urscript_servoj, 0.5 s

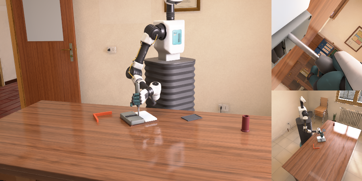R joints -18 24 92 -59 -78 12, 251 -546 130, -44 -89 -12, 89 -42 -15, 0, tips 35 63 103, 20 37 68, 5 36 68, -9 33 64, -22 31 61. Torso joints 405. Base. Camera 1779 -1394 653, -83 49 -25, 52 85 -4
servoj([-0.3093, 0.4110, 1.6079, -1.0239, -1.3558, 0.2016])
rq_move(255)
set_thumb([0.035, 0.063, 0.103])
set_index([0.020, 0.037, 0.068])
set_middle([0.005, 0.036, 0.068])
set_ring([-0.009, 0.033, 0.064])
set_little([-0.022, 0.031, 0.061])
set_torso([0.405])
set_base([0.000, 0.000, 0.0000])

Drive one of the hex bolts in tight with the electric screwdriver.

servoj([-0.3056, 0.4045, 1.5984, -1.0304, -1.3541, 0.2072])
set_thumb([0.034, 0.065, 0.102])
set_index([0.021, 0.046, 0.059])
set_middle([0.005, 0.045, 0.057])
set_ring([-0.010, 0.043, 0.051])
set_little([-0.021, 0.039, 0.048])
